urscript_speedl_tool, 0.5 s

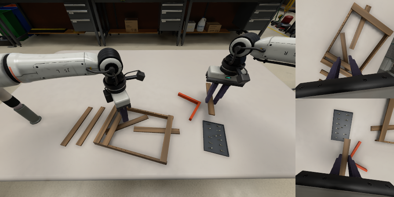R 297 422 367, 0 100 0, -97 0 26, 24. L -104 436 293, 0 100 0, 43 0 -90, 33. Base. Head 0 48. Camera 515, 0 74 67, 100 0 0

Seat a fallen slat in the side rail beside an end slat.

speedl(in_tool([0.000, 0.000, 0.000, 0.00, 0.00, 0.00]), a=5) # right
rq_move(255) # right
speedl(in_tool([0.007, 0.004, 0.000, 0.00, -0.01, 0.03]), a=5) # left
rq_move(190) # left
set_base([0.000, 0.000, 0.000])
set_head([0.00, 0.00])
